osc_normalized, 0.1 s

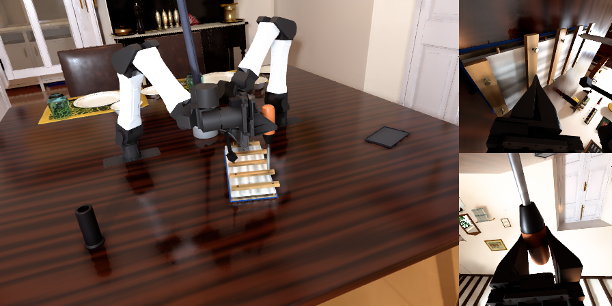R 420 74 173, 11 99 0, -99 11 0, 37. L 269 62 39, 59 -33 -74, 64 -37 67, 0. Camera 1188 -324 542, -84 29 -46, 36 93 -7

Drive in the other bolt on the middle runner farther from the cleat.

[0.000, 0.000, 0.000, 0.000, 0.000, 0.000, 0.28, 0.000, 0.000, 0.000, 0.000, 0.000, 0.000, 0.99]
